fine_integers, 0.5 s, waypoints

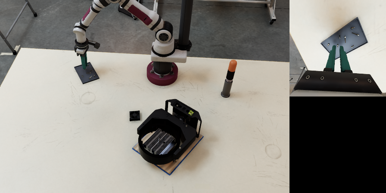R -5 -429 34, 0 -4 -100, 99 -14 0, 12. Camera 1338 30 1267, -68 -6 -73, -9 100 0
-453,-42850,3447,23488,20473,-427,1212

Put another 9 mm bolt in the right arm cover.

-343,-41836,1847,23587,20439,-329,1212
